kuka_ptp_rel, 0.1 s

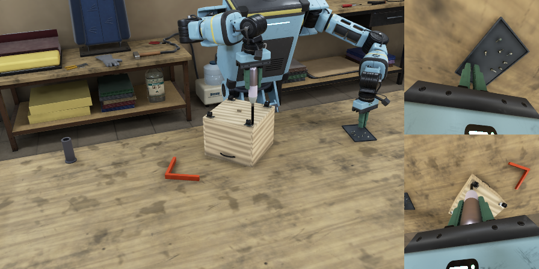R joints 124 37 -91 72 97 -99 34, 592 -279 1095, 1 0 -100, 3 -100 0, 32. L joints 83 48 -81 92 70 -78 59, 500 288 787, 0 0 -100, 24 -97 0, 8. Torso joints 449. Base. Camera 1840 -810 1622, -85 23 -47, 28 96 -5

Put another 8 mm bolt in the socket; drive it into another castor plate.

R: PTP_REL {A1 -0.17, A2 -0.07, A3 -0.02, A4 -0.12, A5 -0.10, A6 0.14, A7 -0.06}
R: GRIP(0.0)
L: PTP_REL {A1 -0.08, A2 0.02, A3 -0.01, A4 -0.04, A5 -0.03, A6 0.09, A7 -0.05}
L: GRIP(8.8)
